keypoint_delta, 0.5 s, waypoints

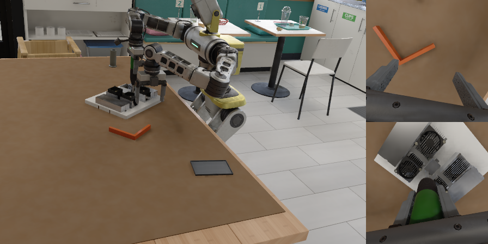R -169 637 1808, 0 100 0, -39 0 92, 37. L -71 665 1536, 0 100 0, 92 0 39, 100. Base. Camera 818, 5 44 90, 99 -11 0

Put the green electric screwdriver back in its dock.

R500485500486500534514500466 L500500500 B500500500
